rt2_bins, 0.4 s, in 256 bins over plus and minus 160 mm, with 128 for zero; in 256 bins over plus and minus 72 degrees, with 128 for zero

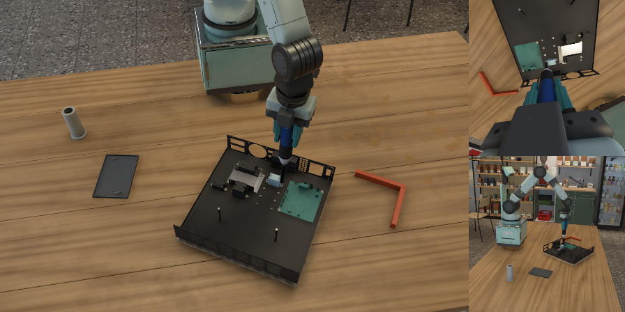R 444 37 208, -1 0 -100, -53 -85 1, 32. Camera 1050 -164 892, -64 8 -76, 15 99 -2

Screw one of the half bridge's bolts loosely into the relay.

0 128 128 125 128 128 128 253
